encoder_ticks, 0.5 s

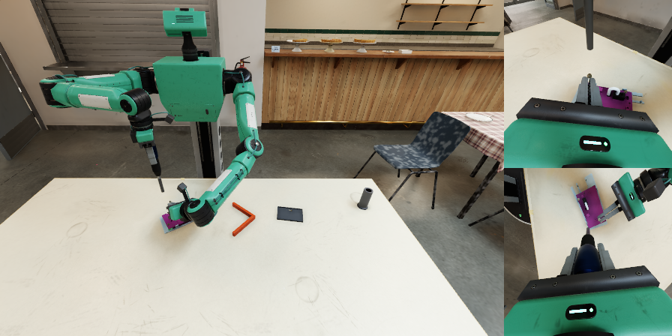R joints 98 25 -90 95 -82 91 -41, 586 -52 1063, -1 3 -100, 93 37 0, 37. L joints 58 10 -57 45 115 -97 66, 628 -7 867, -58 -71 -40, -70 68 -21, 3. Torso joints 649. Base. Camera 1297 309 1510, -83 0 -56, -1 100 1
3158,2331,1021,3130,1114,3080,1576,37,2706,2156,1397,2556,3354,940,2804,3,649,0,0,2048

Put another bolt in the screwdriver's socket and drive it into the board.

3159,2331,1022,3130,1114,3080,1576,0,2668,2156,1403,2616,3389,968,2807,0,649,0,0,2048
